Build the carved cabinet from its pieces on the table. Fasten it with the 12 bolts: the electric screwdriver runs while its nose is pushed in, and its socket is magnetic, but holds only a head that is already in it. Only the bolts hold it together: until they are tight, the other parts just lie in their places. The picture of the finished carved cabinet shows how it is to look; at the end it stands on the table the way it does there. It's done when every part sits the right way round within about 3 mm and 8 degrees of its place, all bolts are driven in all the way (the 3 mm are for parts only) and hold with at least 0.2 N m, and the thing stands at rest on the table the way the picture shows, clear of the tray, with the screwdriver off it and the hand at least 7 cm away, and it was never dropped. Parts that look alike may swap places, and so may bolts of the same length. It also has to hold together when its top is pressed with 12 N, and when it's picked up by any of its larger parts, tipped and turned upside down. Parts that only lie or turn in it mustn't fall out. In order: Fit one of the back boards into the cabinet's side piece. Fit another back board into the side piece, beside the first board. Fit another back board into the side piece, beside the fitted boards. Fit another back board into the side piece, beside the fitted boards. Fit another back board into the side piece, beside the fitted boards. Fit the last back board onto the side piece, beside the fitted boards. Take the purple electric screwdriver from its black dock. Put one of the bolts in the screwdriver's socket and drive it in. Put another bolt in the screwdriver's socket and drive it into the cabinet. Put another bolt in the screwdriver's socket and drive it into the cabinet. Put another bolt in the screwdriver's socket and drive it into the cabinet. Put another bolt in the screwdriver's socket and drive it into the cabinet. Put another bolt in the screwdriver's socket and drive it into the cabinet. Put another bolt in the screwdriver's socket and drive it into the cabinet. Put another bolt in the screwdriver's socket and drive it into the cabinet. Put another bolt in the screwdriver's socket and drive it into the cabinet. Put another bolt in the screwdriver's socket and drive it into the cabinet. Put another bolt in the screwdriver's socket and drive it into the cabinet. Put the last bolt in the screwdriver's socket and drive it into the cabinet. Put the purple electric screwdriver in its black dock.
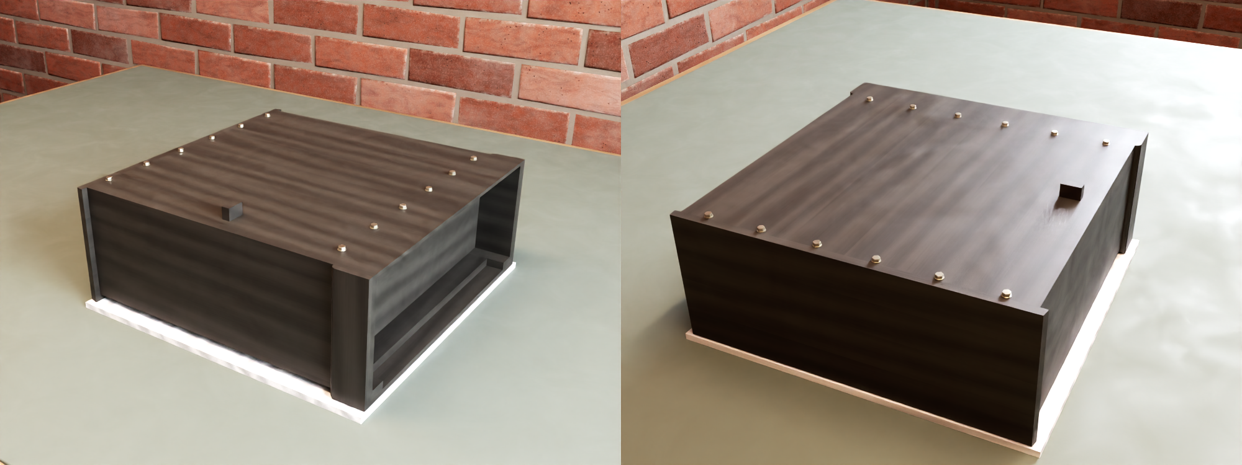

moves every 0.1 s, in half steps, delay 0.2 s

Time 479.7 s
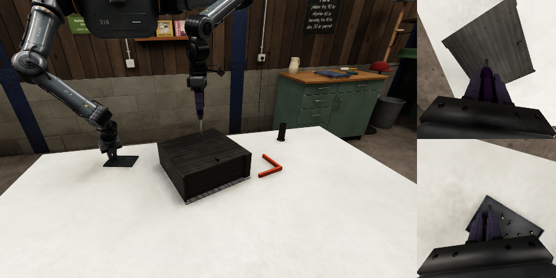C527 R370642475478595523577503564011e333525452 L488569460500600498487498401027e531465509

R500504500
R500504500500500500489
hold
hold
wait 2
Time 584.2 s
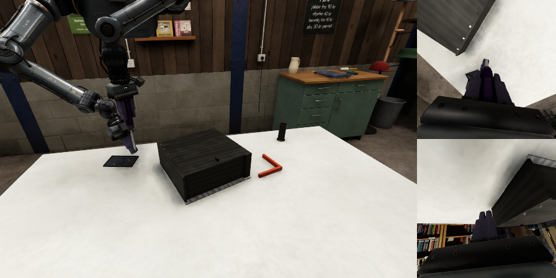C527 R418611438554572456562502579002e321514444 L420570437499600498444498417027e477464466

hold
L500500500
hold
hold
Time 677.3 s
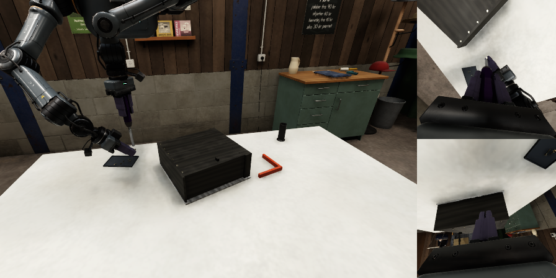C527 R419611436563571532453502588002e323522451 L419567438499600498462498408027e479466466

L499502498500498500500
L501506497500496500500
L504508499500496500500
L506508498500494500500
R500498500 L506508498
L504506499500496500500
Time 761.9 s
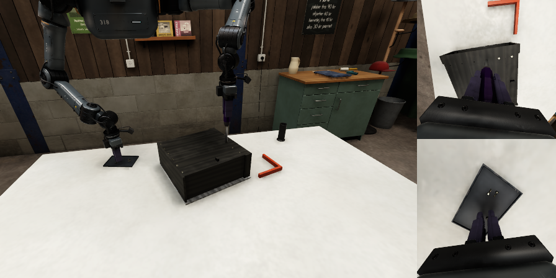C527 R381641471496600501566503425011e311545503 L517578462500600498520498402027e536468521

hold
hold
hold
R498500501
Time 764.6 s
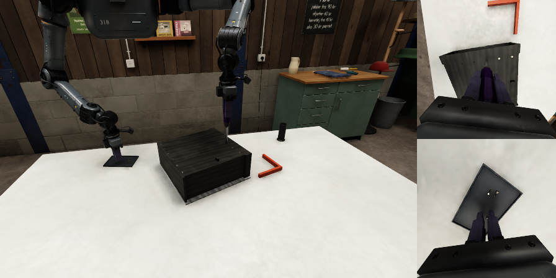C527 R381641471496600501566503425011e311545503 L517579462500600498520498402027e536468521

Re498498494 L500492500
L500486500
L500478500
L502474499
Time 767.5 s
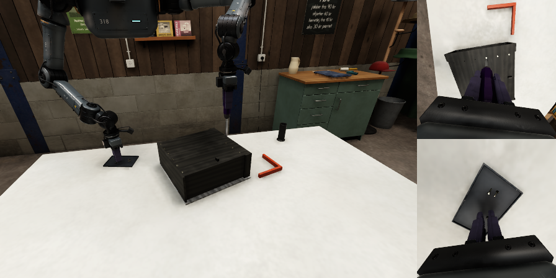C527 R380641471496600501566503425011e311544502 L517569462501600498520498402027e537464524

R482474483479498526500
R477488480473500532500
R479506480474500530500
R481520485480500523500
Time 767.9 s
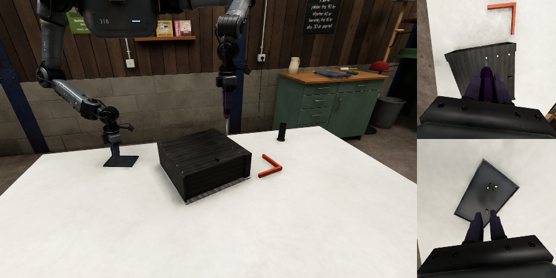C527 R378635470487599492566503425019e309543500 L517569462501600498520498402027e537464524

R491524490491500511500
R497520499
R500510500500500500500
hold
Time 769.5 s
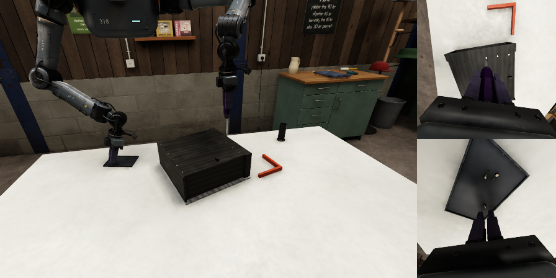C527 R374640466470593479565503424010e313542488 L517569462501600498520498402027e537464524

R503508501
R503506501
R500506500
R499506498
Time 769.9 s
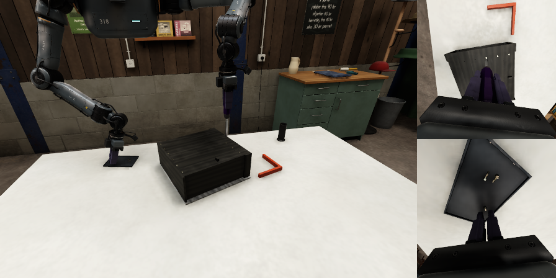C527 R374642466470593479564503423010e314542489 L517569462501600498520498402027e537464524

R501506497
hold
R500502500
R500502500500500500490
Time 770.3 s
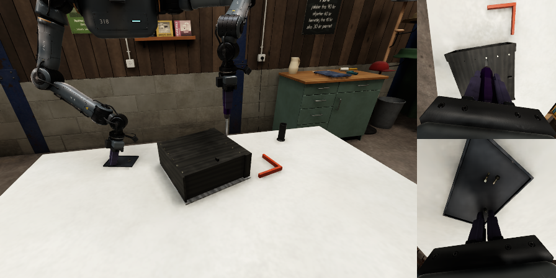C527 R375643466470593479564503423010e315542488 L517569462501600498520498402027e537464524

hold
hold
hold
hold
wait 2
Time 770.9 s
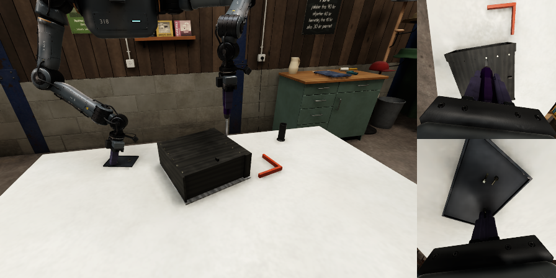C527 R375643466470593479564503423002e315542488 L517569462501600498520498402027e537464524

hold
hold
hold
hold
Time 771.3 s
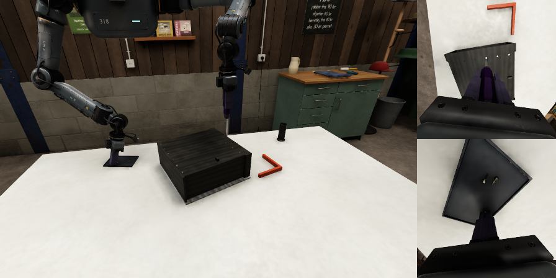C527 R375644466470593479564503423001e315542488 L517569462501600498520498402027e537464524

hold
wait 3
R500494500 L496498499
R502476499 L484494497
R511462490499504492500 L466490492
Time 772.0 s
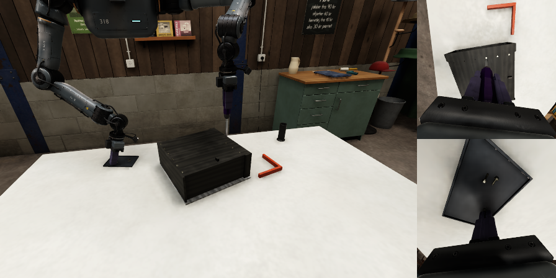C527 R375643466470593479564503423002e315542488 L517569462501600498520498402027e537464524

R529460480497510478500 L447486486
R541464472497516465500e471502526 L431484482500502500500
R547468470498518456500 L418480480500504500500e480488452
R546472473502520453500 L409478479500506500500
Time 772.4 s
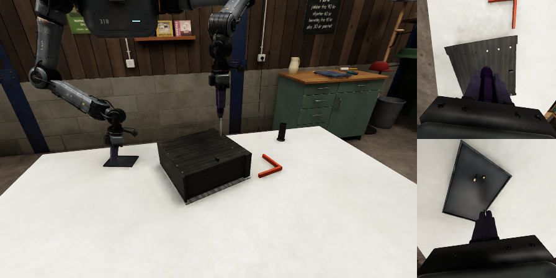C527 R380636463480596479559495420002e311542490 L508567460501600498520497402027e536464520

R547474470504520453500e486504553 L408480475500508500500
R545474471505520452500e498512566 L406484476501510502500
R546472474507520451500e515514571 L404484476501510502500
R546474473510520453500e529512562 L404486476500510500500
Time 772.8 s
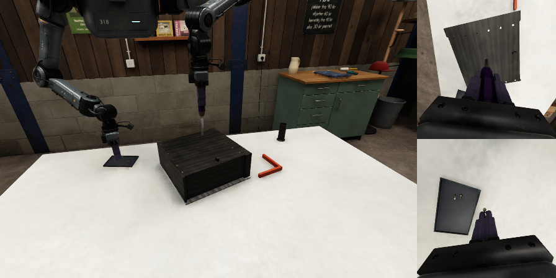C527 R391629457512598483541479411002e306542500 L488563455501600498514497401027e530462508

R547474470512520452500 L404490476500510500500
R545472471514518453500e548514531 L405492474500508500500e440496433
R543472471519516454500e557516521 L403494475500508500500
R546474473521514453500e563514507 L404492476500510500500
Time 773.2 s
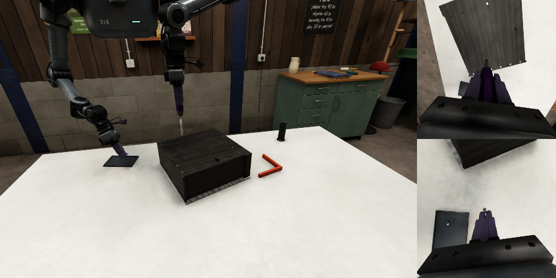C527 R401623451544589486519476405002e312545513 L466561449500600498507498400027e520462493

R545472471521514455500 L403494475500510500500
R544470473522512457500 L406496476500508500500
R540470474521508462500 L407498478499508503500
R536472476518506471500 L411498478498508501500
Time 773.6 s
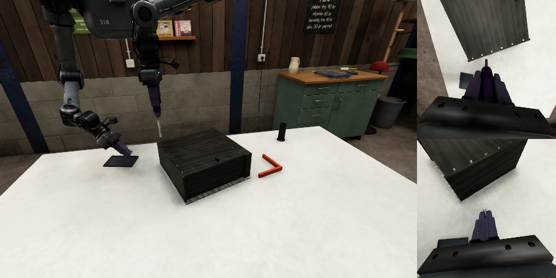C527 R412616445571570493501489401002e324548514 L444559444501600498500498400027e505462479

R532478477511504482500e531502473 L420498482500506500500e423488464
R522486482506502492500 L434498486500504500500e432474472
R510494492501500497500e517500494 L454496488
L472498490e472496492
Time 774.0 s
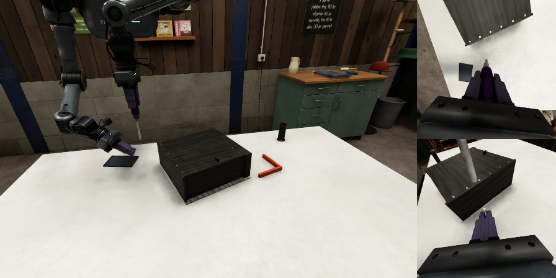C527 R419611440583555497495501400002e331549507 L425559439500600498495498400027e488462469

L489500499
hold
L501498497
hold
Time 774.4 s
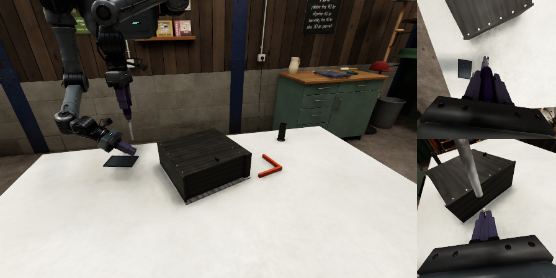C527 R420610439583555497496501400002e333550507 L420559438500600497494497400027e481460467

hold
hold
hold
hold
hold
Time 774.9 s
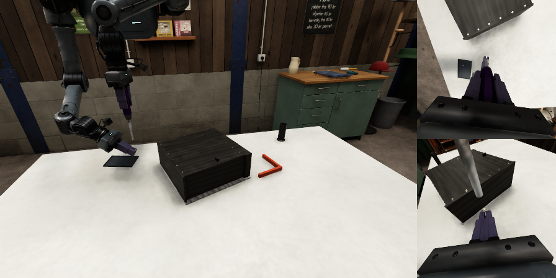C527 R420610439583555497496501400002e334550507 L420559438500600497494497400027e481460467

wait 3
L500502500500502500500
L502514499500508500500
L502522499500512500500
L500524500500514500500
L500520500500514500500
L500516500500514500500
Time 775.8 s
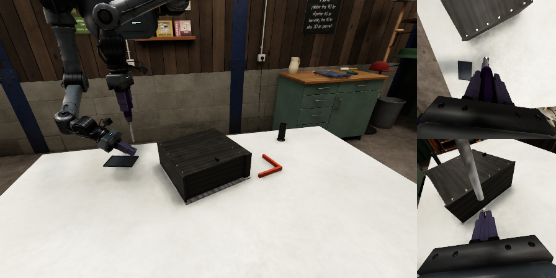C527 R420610439583555497496501400002e333550507 L420562438500600497489497401027e480462467

L502514499500514500500
L502510499500514500500
L499508498500514500500
L499506498500512500500
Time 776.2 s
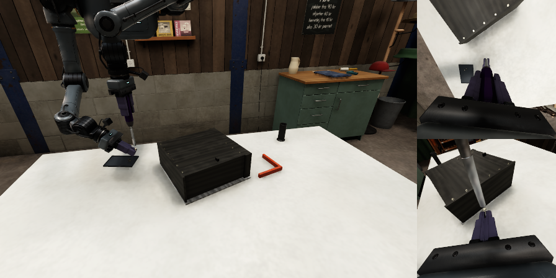C527 R420610439583555497496501400002e333550507 L421567438500600498478498402027e479464466

L500506500500512500500
L502504499500512500500
L502504499500510500500
L500502500
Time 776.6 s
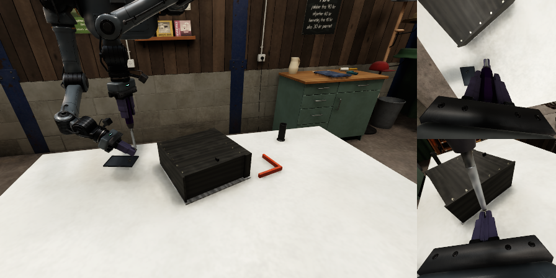C527 R420610439583555497496501400002e333550507 L420569437499600498468498405027e479464466

L500502500
L500502500
L500502500
L500502500
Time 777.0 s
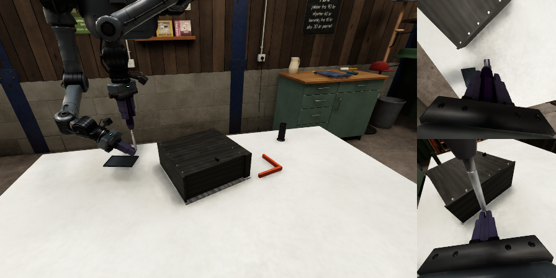C527 R420610439583555497496501400002e333550507 L421570438499600498464498407027e478464466

hold
hold
hold
hold
hold
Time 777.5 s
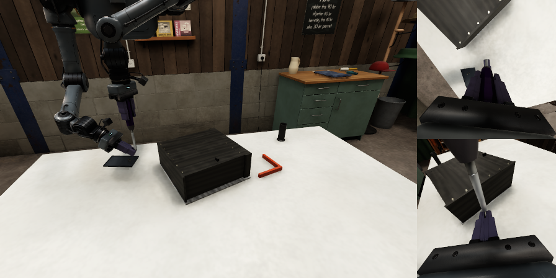C527 R420610439583555497496501400002e333550507 L420570438499600498464497407027e478465466

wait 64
R500500500500500500514
R500500500500500500509
hold
hold
hold
hold
hold
hold
L500496500
L502486499
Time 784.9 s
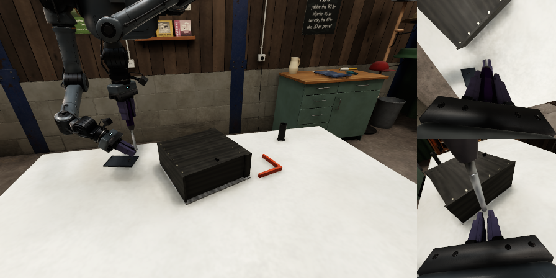C527 R420610439583555497496501400011e333550507 L420570438499600498464498407027e478465466

L504476499
L514478504
R499502503 L526484510e526482508
R491510518502500506500 L548492518
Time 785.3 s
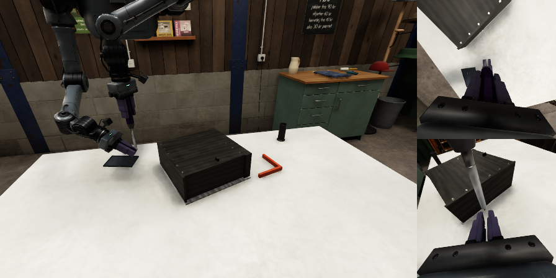C527 R420610439583555497496501400011e333550507 L421568438499600498464498407027e479463466

R481520531504502513500 L566496527
R469532548507504527500e506496557 L581500535
R460540557510506543509e525494576 L588498537
R453544563511508553500e537492587 L592498537
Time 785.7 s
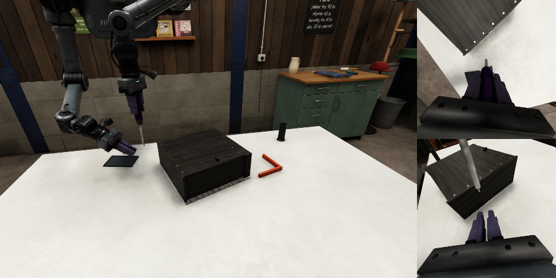C527 R418613443580559497495502400011e332549510 L431566442499600497464497407027e489461470

R446546566511510560500e538486591 L592498537
R443546569512510561500e511482580 L591500536
R443542569511510560500 L591500534
R442542567509512560500 L591502536e565490565
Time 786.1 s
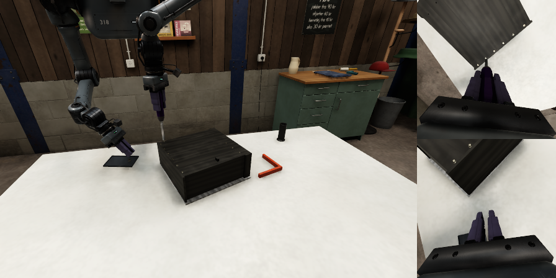C527 R407622456552585499487506401020e339547529 L451566450499600497464497407027e507458480

R444542567508512556500e421504463 L591502534e566504573
R452542560505508542500e453500467 L591500534
R466542545502504527500e484498482 L592502537e559514584
R479538526501502515500 L593502535e556526593
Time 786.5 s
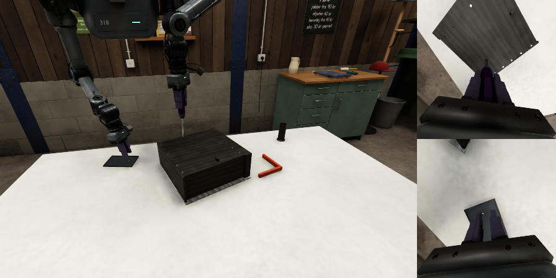C527 R394632471511599503476505403020e326546530 L471566458499600497464497407027e522457496

R492528507e510502499 L594504537
R497514499 L591502536e536506585
Re506492500 L588504532e531516582
L571516532
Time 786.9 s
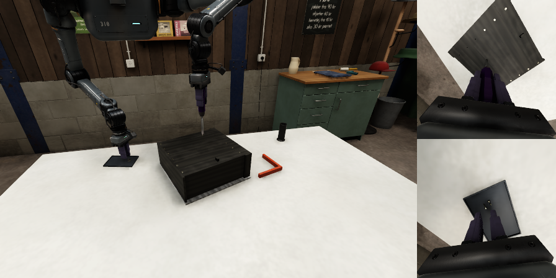C527 R389640478498600504474503404020e325547528 L489567465499600498464497407027e534461515

L553518521
L530524509
L509522503
R500500500 L500514500
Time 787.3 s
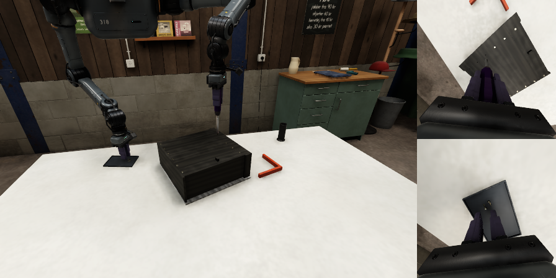C527 R389641478498600503474503404020e326546528 L508570473499600498464498407027e538464530

hold
hold
hold
hold
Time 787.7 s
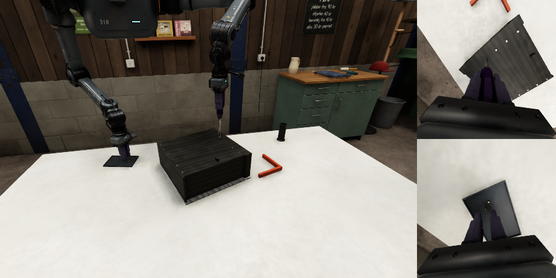C527 R389641477498600503474503404020e326546528 L509574474499600498464498407027e538465530

hold
hold
hold
hold
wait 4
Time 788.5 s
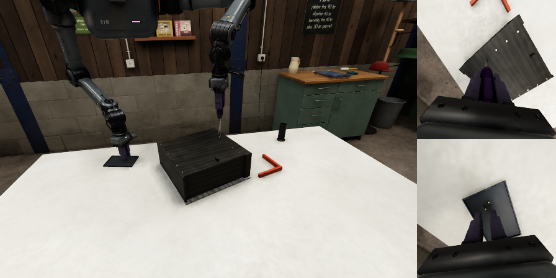C527 R389641477498600503474503404020e326546528 L509573474499600498464498407027e538465530

hold
hold
hold
hold
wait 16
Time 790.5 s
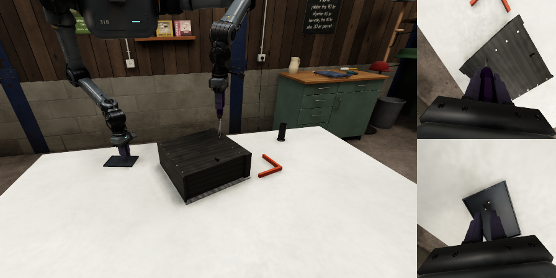C527 R389641477498600503474503404020e326546528 L509573474499600498464498407027e538465530

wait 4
R500500500500500500490
R500502500 L502500499
R502504499 L503502497
R502506499497502499500 L503504497
R501506497 L504502499
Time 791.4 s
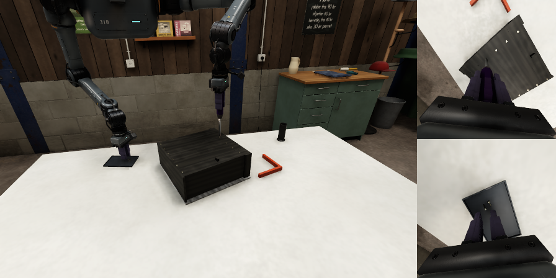C527 R389641478498600503474503404016e326546528 L510574473499600498464498407027e538465530

R500508500 L504502499
R502506499 L502502499
R502506499 L499502498
R500508500 L500502500
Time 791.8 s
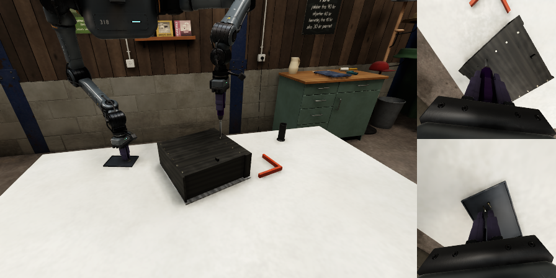C527 R389643477499600502473502404010e326547528 L510575473499600498464498407027e538466529

R500506500 L502502499
R500506500
R500506500 L500502500
R500504500 L500502500
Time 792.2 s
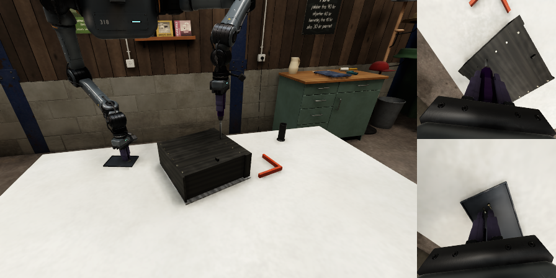C527 R389644477499600502473502404010e327547528 L510576473499600498464498407027e538466529

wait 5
R500502500500500500503
R500502500500500500503
R500500500500500500503
R500500500500500500497
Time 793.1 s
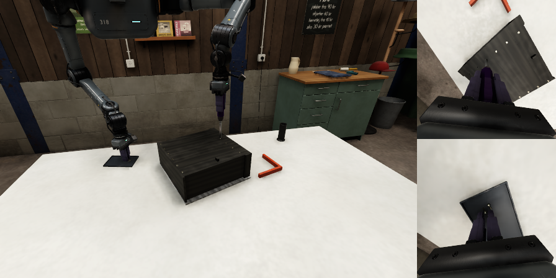C527 R389645477498600502473502404010e327547528 L510576473499600498464498407027e538466529

hold
hold
hold
hold
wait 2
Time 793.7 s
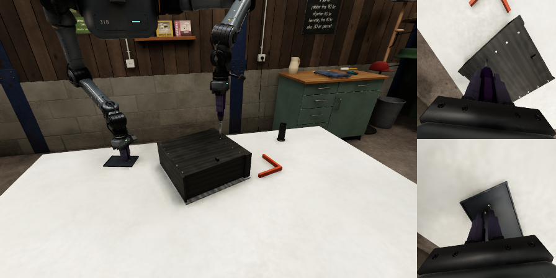C527 R389645477498600503473502404007e327547528 L510576473499600498464498407027e538466529

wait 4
R498498501 L500500500
R494488502 L499502498
R489482506 L499506498
R486490509 L500508500
R486500509 L500508500
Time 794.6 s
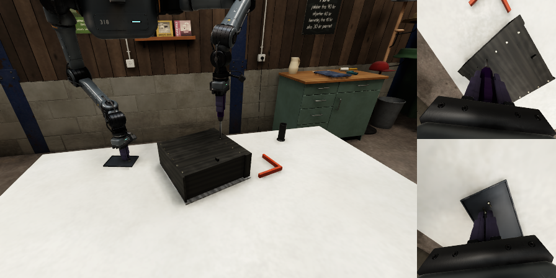C527 R388643478498600502473502404006e326547528 L510577473499600498464498407027e538466528

R488504508 L500510500
R491506505 L500510500
R496508501
R498508501
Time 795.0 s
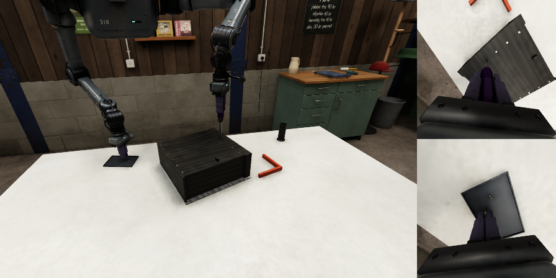C527 R386643480499600503473502404006e324546531 L510577473499600498464498407027e538467528

R500506500 L501508502
R500504500
hold
R500500500500500500506
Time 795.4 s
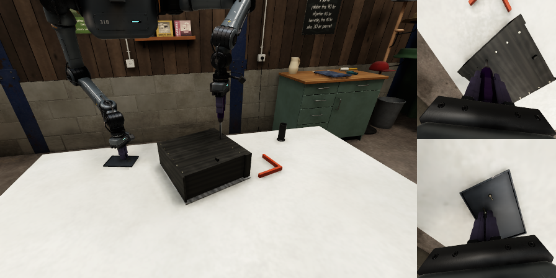C527 R385644480498600503473502404006e324546531 L510578473499600498464498407027e538467528

hold
hold
hold
hold
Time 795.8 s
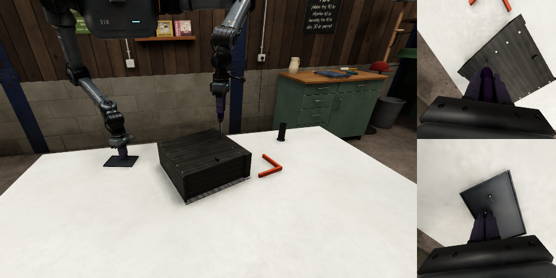C527 R386645480498600502473502404006e324546530 L510578473499600498464498407027e538467528

hold
hold
R498496501 L498508501
R498492501
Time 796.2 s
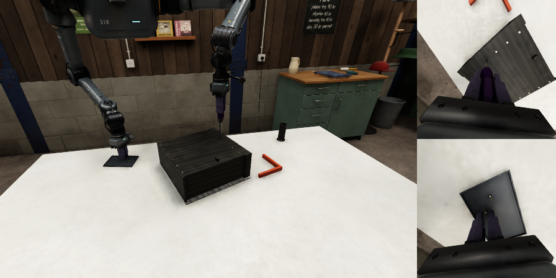C527 R386645480498600502473502404012e324546530 L510578473499600498464498407027e538467528

R498488501
R499486498
R500488500
R498492501
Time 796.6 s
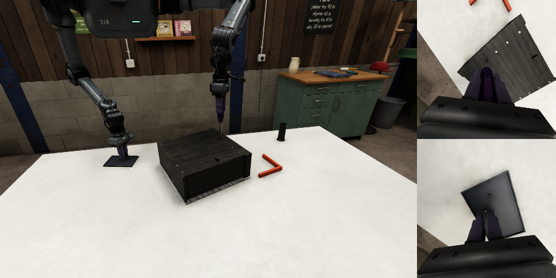C527 R386642480499600502473502404012e324545531 L510578473499600498464498407027e538467528

R498496501
R498498501
hold
L500508500
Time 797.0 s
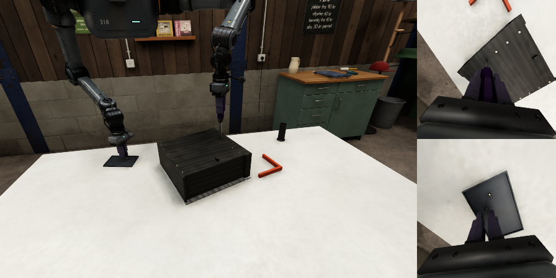C527 R386641480499600502473502404012e323545531 L510578473499600498464498407027e538467528

hold
hold
hold
hold
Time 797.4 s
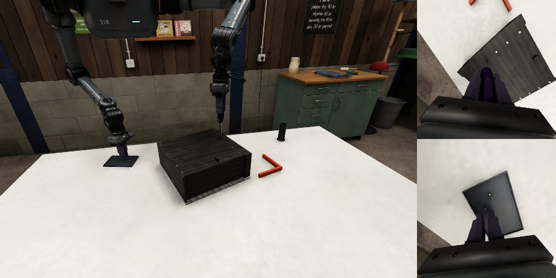C527 R386641480498600502473502404012e323545531 L510578473499600498464498407027e538467527

hold
hold
hold
hold
